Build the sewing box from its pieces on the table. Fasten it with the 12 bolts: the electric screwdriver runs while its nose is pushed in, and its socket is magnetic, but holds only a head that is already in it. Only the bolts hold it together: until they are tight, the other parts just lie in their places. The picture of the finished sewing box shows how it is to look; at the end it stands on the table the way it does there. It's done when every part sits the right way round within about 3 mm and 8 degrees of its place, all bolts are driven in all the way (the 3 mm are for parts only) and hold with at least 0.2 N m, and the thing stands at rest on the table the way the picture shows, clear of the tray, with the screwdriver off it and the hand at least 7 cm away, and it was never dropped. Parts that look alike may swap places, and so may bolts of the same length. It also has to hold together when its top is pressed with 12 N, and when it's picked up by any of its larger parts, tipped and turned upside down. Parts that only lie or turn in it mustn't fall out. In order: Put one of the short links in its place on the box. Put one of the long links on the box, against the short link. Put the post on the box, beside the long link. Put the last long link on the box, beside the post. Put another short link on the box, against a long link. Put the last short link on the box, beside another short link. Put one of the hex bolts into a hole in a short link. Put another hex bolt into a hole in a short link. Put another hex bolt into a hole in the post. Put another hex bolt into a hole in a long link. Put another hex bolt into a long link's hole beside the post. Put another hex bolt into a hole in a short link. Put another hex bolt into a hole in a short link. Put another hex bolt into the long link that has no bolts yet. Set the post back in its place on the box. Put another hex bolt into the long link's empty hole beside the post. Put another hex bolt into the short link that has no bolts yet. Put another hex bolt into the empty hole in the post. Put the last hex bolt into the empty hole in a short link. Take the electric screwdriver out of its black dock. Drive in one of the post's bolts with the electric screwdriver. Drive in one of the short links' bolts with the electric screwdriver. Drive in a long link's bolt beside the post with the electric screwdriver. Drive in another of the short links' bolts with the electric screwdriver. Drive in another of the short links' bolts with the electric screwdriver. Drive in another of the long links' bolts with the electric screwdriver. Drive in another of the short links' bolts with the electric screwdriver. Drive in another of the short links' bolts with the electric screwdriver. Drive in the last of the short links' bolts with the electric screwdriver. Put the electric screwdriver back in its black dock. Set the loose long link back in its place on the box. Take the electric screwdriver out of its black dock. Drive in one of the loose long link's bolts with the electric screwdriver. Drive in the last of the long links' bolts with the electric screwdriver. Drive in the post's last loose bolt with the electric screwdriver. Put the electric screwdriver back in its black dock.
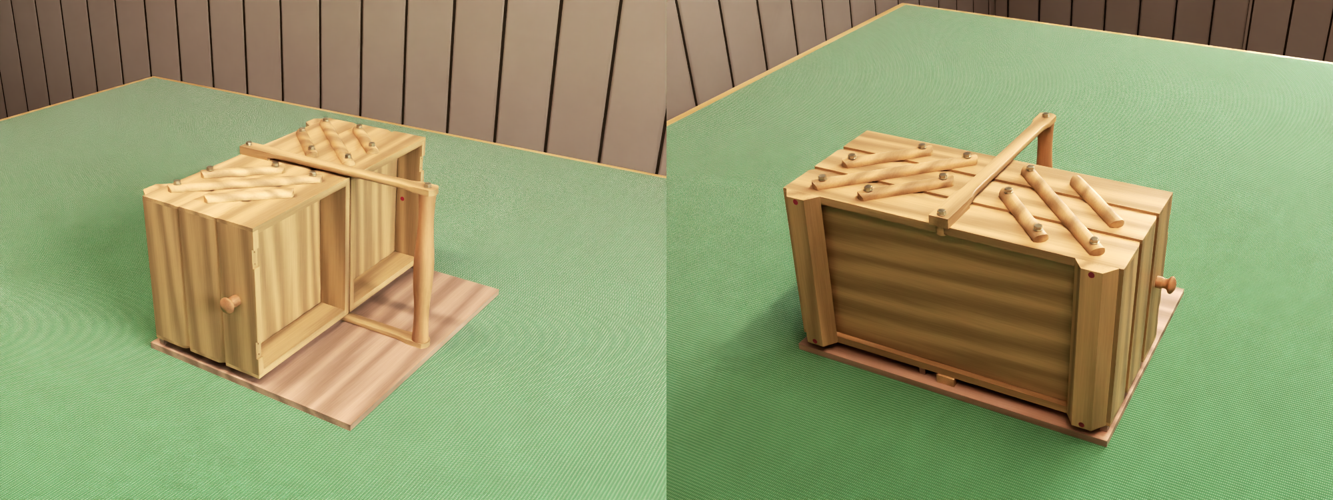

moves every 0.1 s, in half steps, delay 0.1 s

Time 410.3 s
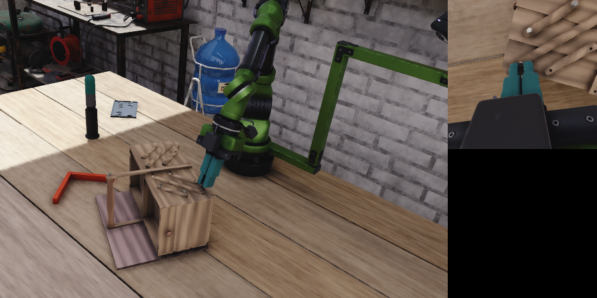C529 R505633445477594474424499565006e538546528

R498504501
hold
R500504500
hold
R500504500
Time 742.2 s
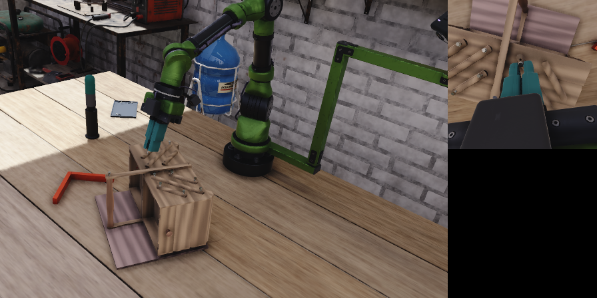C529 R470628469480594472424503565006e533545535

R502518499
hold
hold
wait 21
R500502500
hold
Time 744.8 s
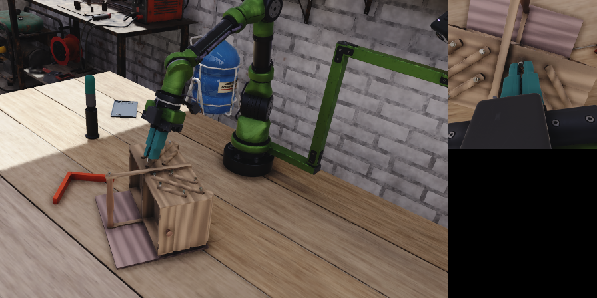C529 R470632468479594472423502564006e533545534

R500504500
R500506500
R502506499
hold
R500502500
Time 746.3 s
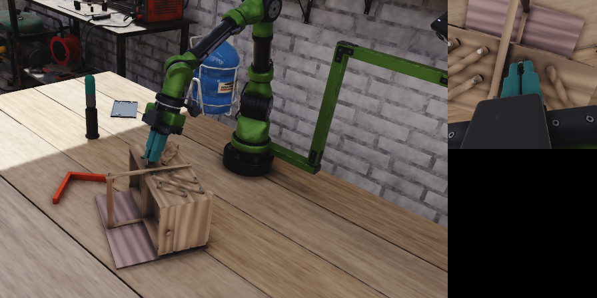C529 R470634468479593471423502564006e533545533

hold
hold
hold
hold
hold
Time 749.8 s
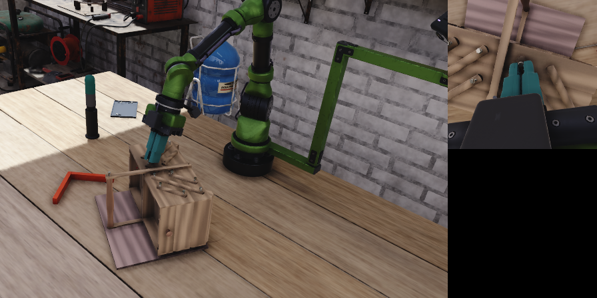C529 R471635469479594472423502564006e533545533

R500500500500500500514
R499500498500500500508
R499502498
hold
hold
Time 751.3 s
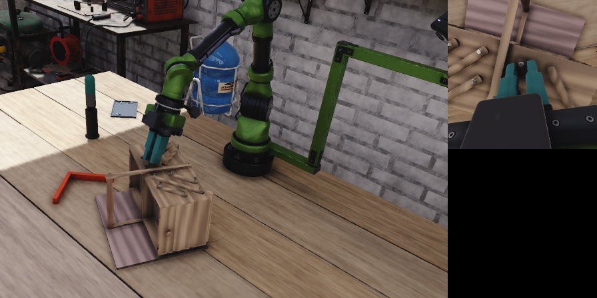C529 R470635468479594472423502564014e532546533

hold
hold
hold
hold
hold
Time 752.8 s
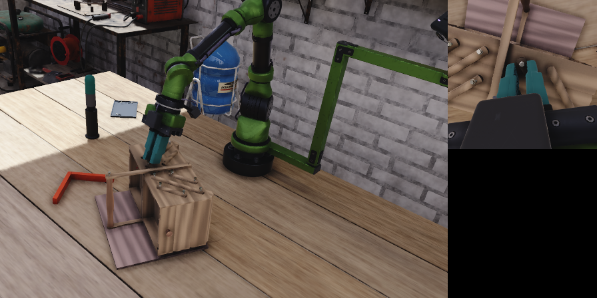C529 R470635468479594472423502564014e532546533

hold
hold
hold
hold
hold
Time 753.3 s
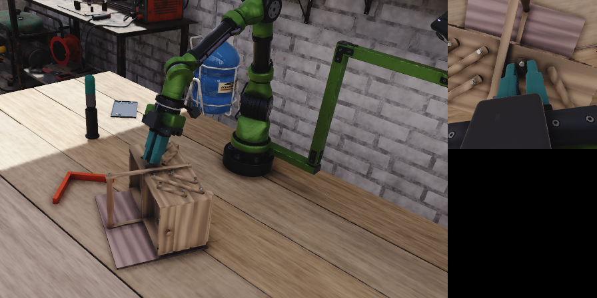C529 R470635468479594472423502564014e532546533

hold
hold
hold
hold
hold
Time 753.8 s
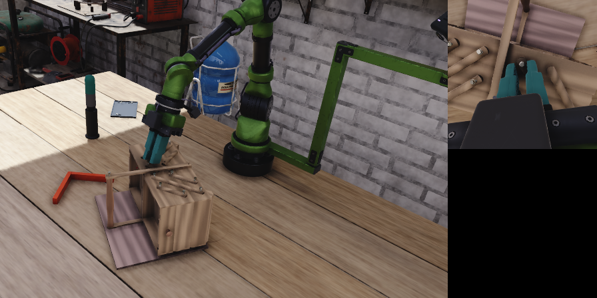C529 R470635468479594472423502564014e532546533

hold
hold
hold
hold
hold
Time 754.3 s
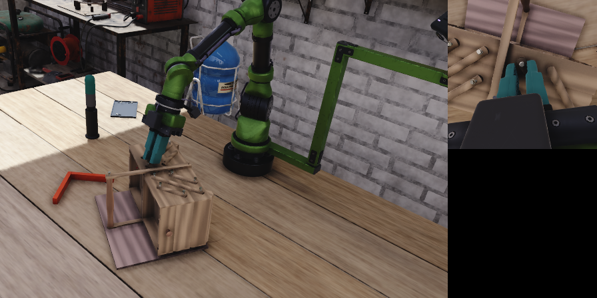C529 R470635468479594472423502564014e532546533

hold
hold
hold
hold
hold
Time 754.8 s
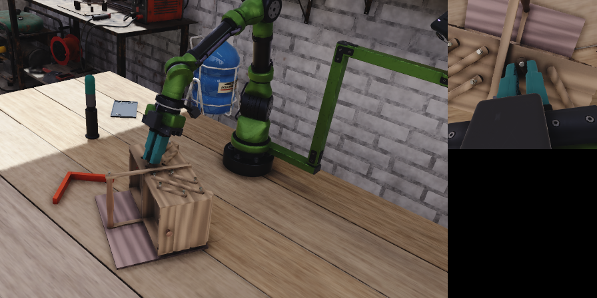C529 R470635468479594472423502564014e532546533

hold
R501500502
R501486502
R497468505500500500515
R490456528501504497500
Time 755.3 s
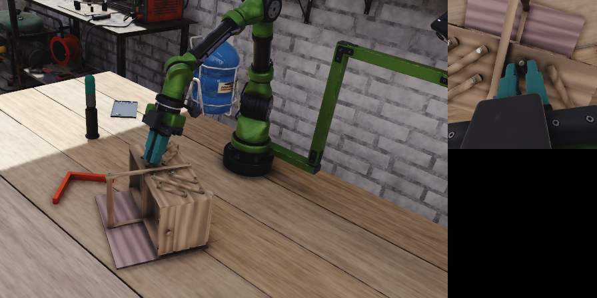C529 R471634469479594472423502564014e533545533

R480454558503510497500
R471456580505514496500
R465460590505516496500
R465464595505516494500
R463468597505516494500
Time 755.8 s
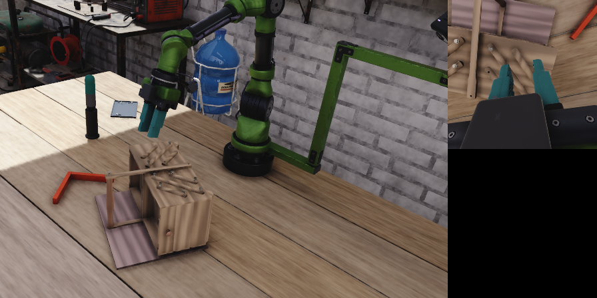C529 R465622484479595476429502571029e536544543

R464476599505518496500
R464488601505518496500
R466500601506518494500
R466510601506516494500
R468520598505516494500
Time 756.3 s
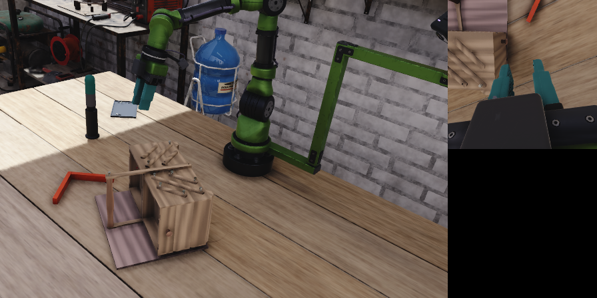C529 R455617511480597483442502581029e537544548

R469528596505518494500
R470536593505518494500
R470542591505516494500
R469546589503516495500e448510455
R469548587503516495500
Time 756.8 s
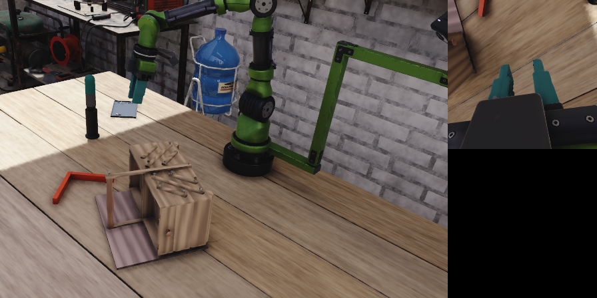C529 R447625536484598490455502589029e531545543

R468550585505516494500
R469552589505518494500
R470552587503516495500
R470550585503516495500
R470550585503516495500
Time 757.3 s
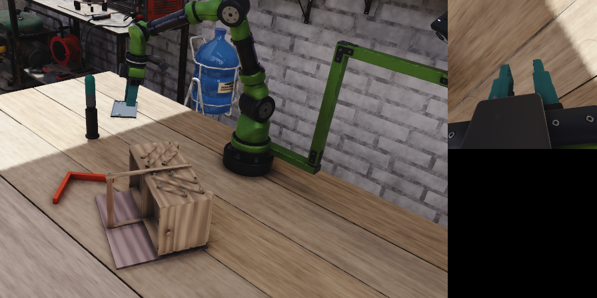C529 R439639560488599494469502595029e511551534

R470550585503516495500
R470550585503516495500
R468548585503516495500
R468548585503516495500
R470550585501516496500
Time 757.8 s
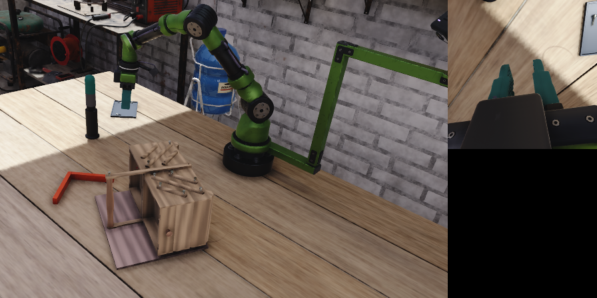C529 R430652583493600497483501599029e490563539

R472552584501516496500
R473550582503516495500
R476544570503512495500
R477534555501510496500
R483524539499508498500
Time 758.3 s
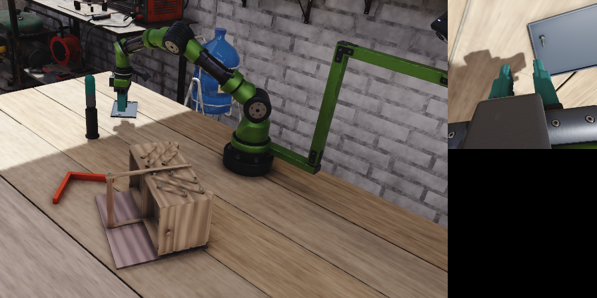C529 R423665605498600499497501600029e475580553

R489514526500506500500
R494506514
hold
hold
hold
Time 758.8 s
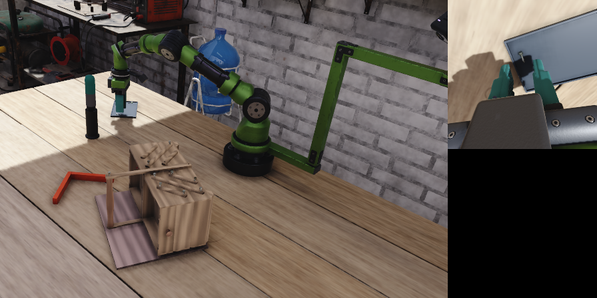C529 R421669611500600499501501600029e472587559

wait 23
R500500500500500500480
R496504501500496500500
R494506500500492500500
R492508500500488500500e493514498
R490510501500484500500
R490512501502486499500
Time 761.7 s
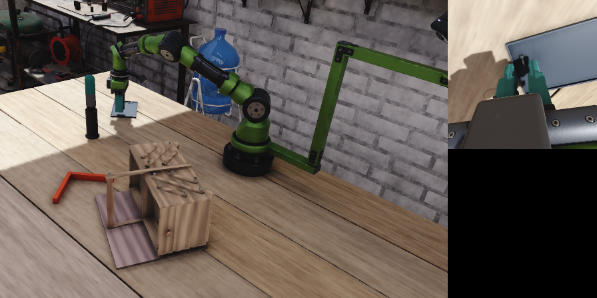C529 R420670611499600499496501600011e472588559

R492510500502490499500e492516496
R496510499500492500500
R498510501
R499508503
R499506503
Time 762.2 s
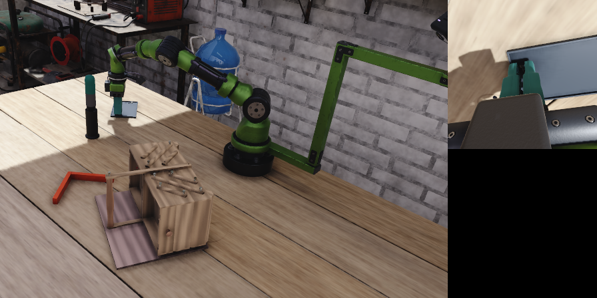C529 R418673611500600499487501599008e470591559

R499504504
R500502506e496510499
R500502506
R499504503e494512495
R499506503
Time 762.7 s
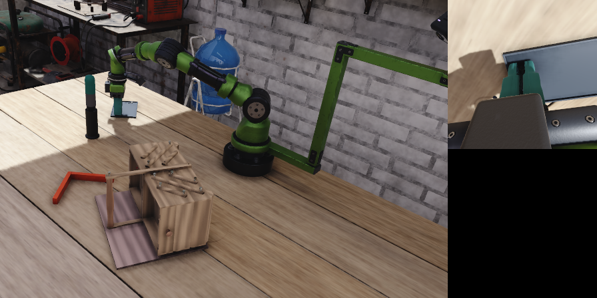C529 R418674612500600499487501599008e469593559

R500508500
R502508499
hold
hold
R500502500500500500492
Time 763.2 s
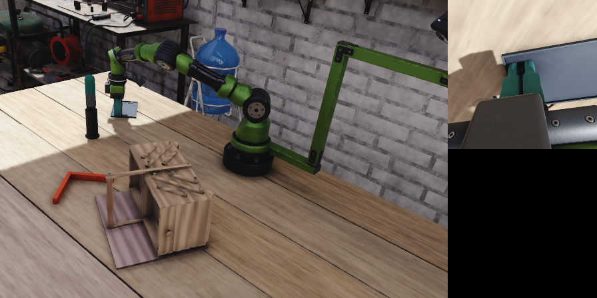C529 R418675613500600499487501599008e469594559

hold
hold
hold
hold
hold
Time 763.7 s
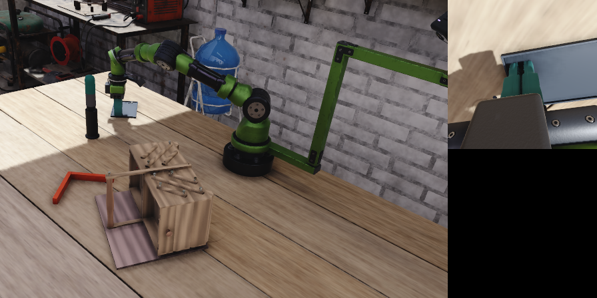C529 R418675613500600499487501599006e469594559

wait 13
R499498498500498500500
R499488498
R500482500500492500500
R503484501500482500500
R505492503500474500500
R507496502500468500500
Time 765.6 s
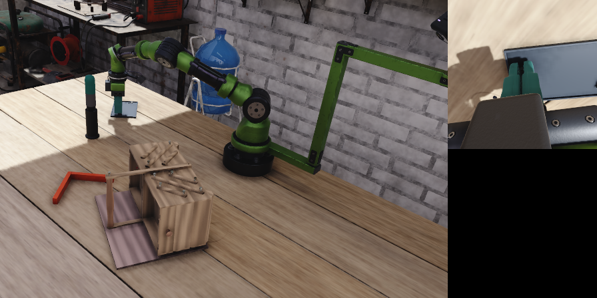C529 R418672613500600499478501597006e470593559

R507498502500464500500e503494501
R507500502500462500500e500498494
R509500501500462500500
R507500502500462500500
R507498502500464500500e502496499
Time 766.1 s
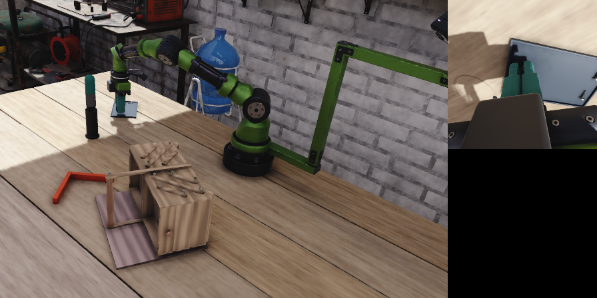C529 R420672613500600499446501584006e471591559

R506500500500464500500e498502492
R506502500500462500500
R509502501500462500500
R509500501500464500500e504492501
R507500502500464500500
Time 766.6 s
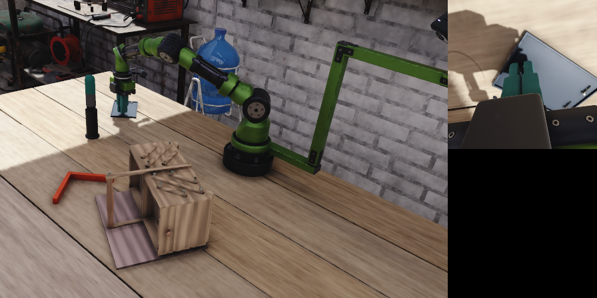C529 R422672614500600499421500561006e471589559

R504500501500462500500e499500496
R507500502500462500500
R506500500500464500500
R507498502500464500500
R507500502500462500500
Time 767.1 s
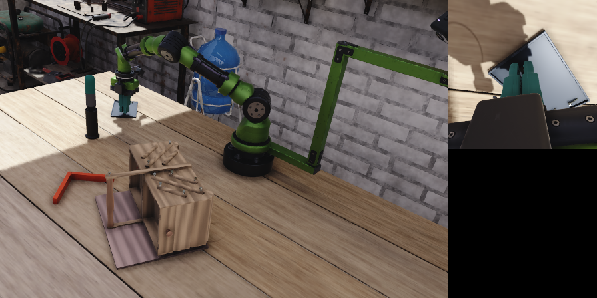C529 R424672614500600499405500531006e472587559

R507500502500462500500e503494501
R507500502500464500500
R509502501500464500500
R507502502500466500500
R506502500500472500500
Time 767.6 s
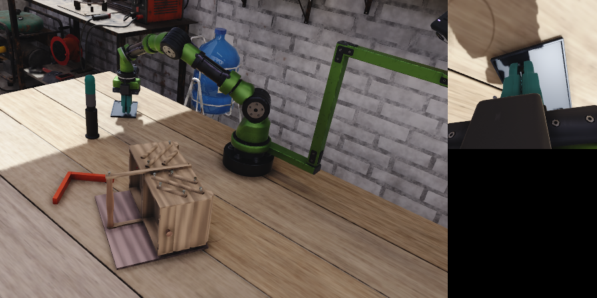C529 R426672614500600499400500497006e474585561

R504502501500478500500
R502506499500484500500
R502510499500490500500
R503514501
R501514502
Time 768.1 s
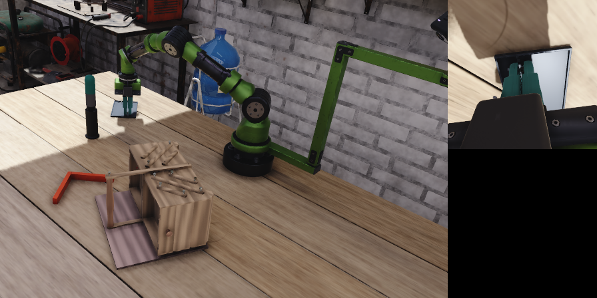C529 R426674614500600499402500481006e475584562

hold
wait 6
R499502498500500500514
R499500498500500500506
hold
hold
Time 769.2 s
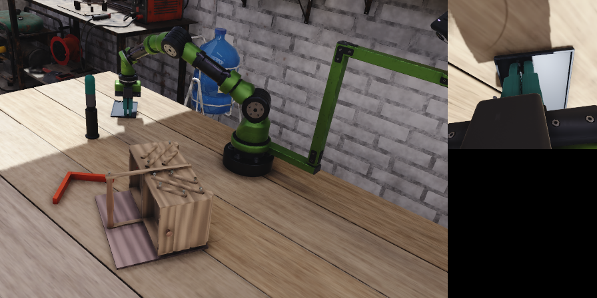C529 R426675615500600500402500481006e474585562

hold
hold
hold
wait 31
R502492499502500499500
R504478499503500497500
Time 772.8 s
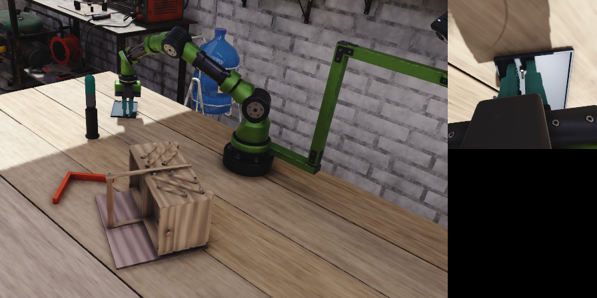C529 R426675614500600500402500481012e474585562

R511470496506504492517
R520472492512510486500
R529474487519512481500
R535472485523512480500
R540470486527512479500e507482448
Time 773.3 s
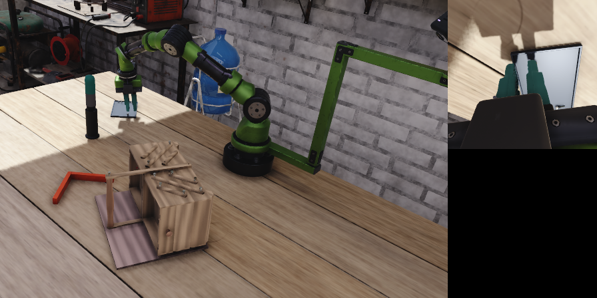C529 R432668612511599511402513488023e475582555

R541470485529512480500
R540466486531510486500
R539466484532506490500
R536464482533504492500
R536464480534502494500
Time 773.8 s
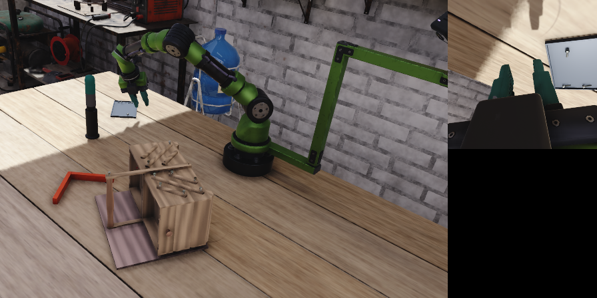C529 R442659608526590536404527502029e478577538

R537466478536502493500
R537468476536502495500
R521480481535500499500
R499498490533494504500
R477514501530488509500
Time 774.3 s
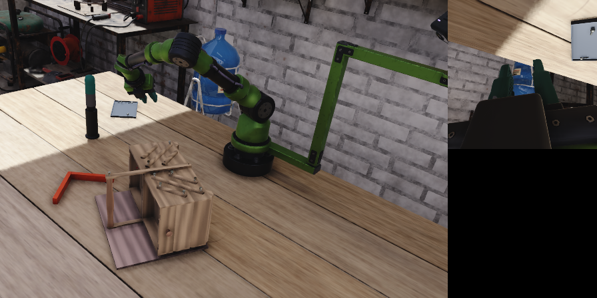C529 R450652603528573562404526512029e484577518

R462526512529486512500
R452530519529484512500
R446532523528482514500
R446532523522478516500
R448532522516476518500
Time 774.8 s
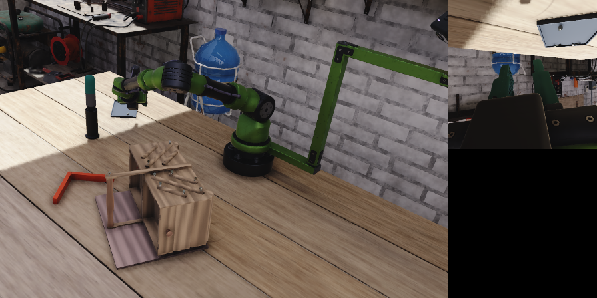C529 R439659607510556582401513503029e480592507

R452530521511478515500
R460528519507480515500
R469522514504484511500
R480514508502490508500
R489506504501494504500
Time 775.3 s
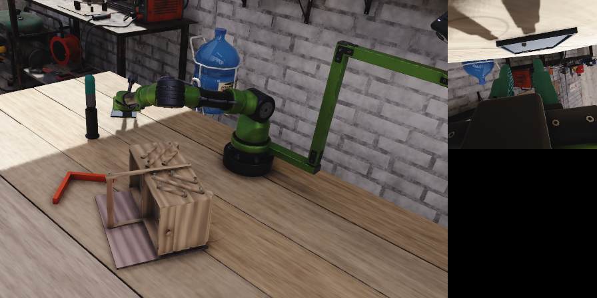C529 R428666612488549586401500487029e477604505

R496502501
hold
R500500500
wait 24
R500500500500500500483
R499506504500502500500
R499514509500506500500
R499518509500510500500
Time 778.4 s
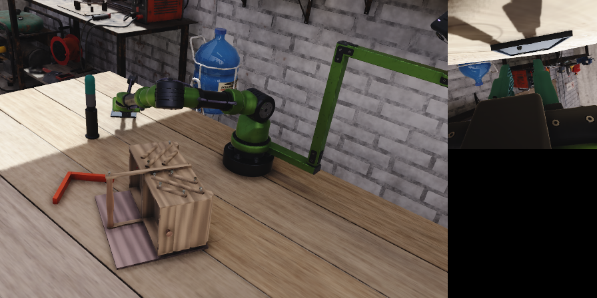C529 R427667613487549586401499485024e476605506

R499518509500510500500
R498514507500506500500e494520506
R499510504
R499508504
R499510504
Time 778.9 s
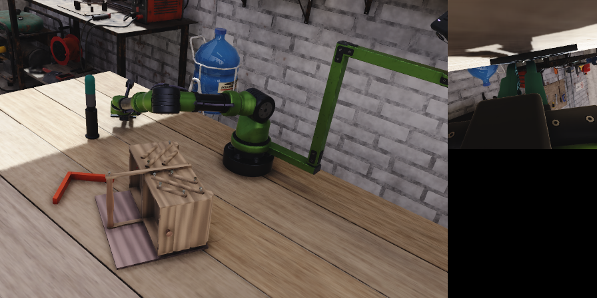C529 R426671615492549587400500492012e474610508

R499510504
R499508503
R501508502
hold
R502508499498502501488
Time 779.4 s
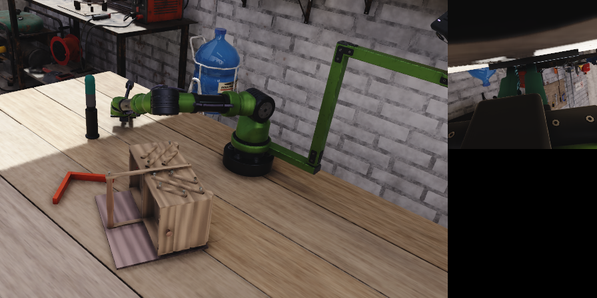C529 R426672616492548587400499491012e473612509

hold
hold
hold
hold
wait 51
Re498490507
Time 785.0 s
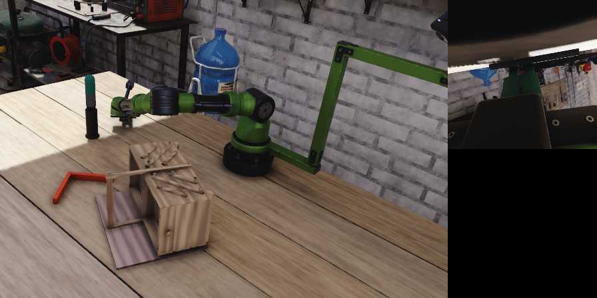C529 R426672616493548587400499492006e473612509

Re497476516
Re496466520
Re495464525
Re496464526
Re496464528
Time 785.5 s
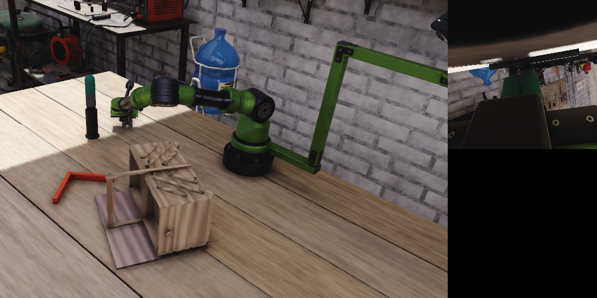C529 R426672616493548588400499492006e473606512

Re496464533
Re496462535
Re497462539
Re499462542
Re500464546
